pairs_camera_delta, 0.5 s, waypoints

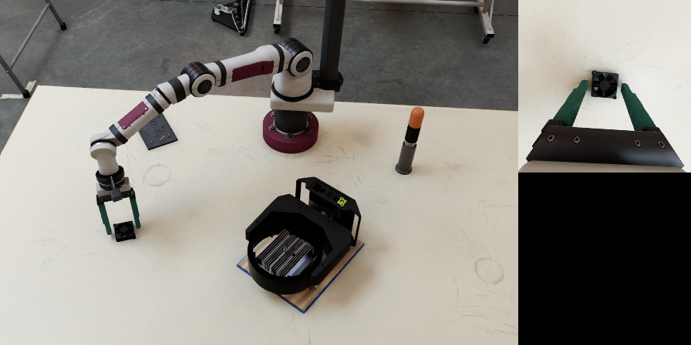R -357 142 1565, 7 84 54, -96 20 -18, 64. Camera 1267, 0 -68 -73

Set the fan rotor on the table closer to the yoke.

position x=+1 y=+7 z=+5 rotation rx=+0.0 ry=+0.2 rz=+0.2
